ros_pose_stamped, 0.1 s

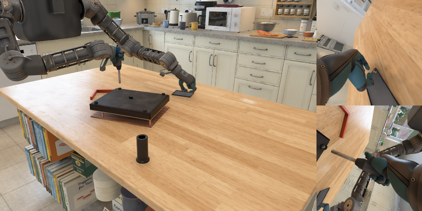R 409 192 229, 31 89 -32, -95 32 -3, 0, tips 65 96 78, 21 32 75, 5 29 62, -11 31 64. L 629 448 26, -4 38 -93, -99 -16 -2, 4, tips 17 -33 106, 18 -61 108, 6 -43 74, -10 -40 66. Base. Camera 1432 -708 521, -62 69 -38, 75 67 -1
right_pose: {position: {x: 0.4089, y: 0.1925, z: 0.2288}, orientation: {x: -0.481, y: 0.655, z: 0.329, w: 0.481}}
right_gripper: {position: 0.0000}
right_thumb: {thumb_x: 0.0653, thumb_y: 0.0963, thumb_z: 0.0782}
right_index: {index_x: 0.0214, index_y: 0.0320, index_z: 0.0754}
right_middle: {middle_x: 0.0054, middle_y: 0.0288, middle_z: 0.0621}
right_ring: {ring_x: -0.0112, ring_y: 0.0308, ring_z: 0.0642}
left_pose: {position: {x: 0.6287, y: 0.4478, z: 0.0263}, orientation: {x: -0.749, y: 0.634, z: 0.138, w: 0.133}}
left_gripper: {position: 0.0035}
left_thumb: {thumb_x: 0.0171, thumb_y: -0.0334, thumb_z: 0.1062}
left_index: {index_x: 0.0183, index_y: -0.0606, index_z: 0.1082}
left_middle: {middle_x: 0.0061, middle_y: -0.0432, middle_z: 0.0741}
left_ring: {ring_x: -0.0098, ring_y: -0.0403, ring_z: 0.0659}
base: {forward: 0.0000, left: 0.0000, turn_left: 0.000}

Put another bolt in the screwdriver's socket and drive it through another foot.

right_pose: {position: {x: 0.4090, y: 0.1924, z: 0.2293}, orientation: {x: -0.482, y: 0.656, z: 0.328, w: 0.479}}
right_thumb: {thumb_x: 0.0647, thumb_y: 0.0957, thumb_z: 0.0800}
right_index: {index_x: 0.0215, index_y: 0.0324, index_z: 0.0702}
right_middle: {middle_x: 0.0050, middle_y: 0.0322, middle_z: 0.0582}
right_ring: {ring_x: -0.0110, ring_y: 0.0332, ring_z: 0.0599}
left_pose: {position: {x: 0.6291, y: 0.4475, z: 0.0227}, orientation: {x: -0.749, y: 0.634, z: 0.138, w: 0.133}}
left_thumb: {thumb_x: 0.0172, thumb_y: -0.0332, thumb_z: 0.1062}
left_index: {index_x: 0.0175, index_y: -0.0604, index_z: 0.1081}
left_middle: {middle_x: 0.0058, middle_y: -0.0435, middle_z: 0.0735}
left_ring: {ring_x: -0.0098, ring_y: -0.0404, ring_z: 0.0659}
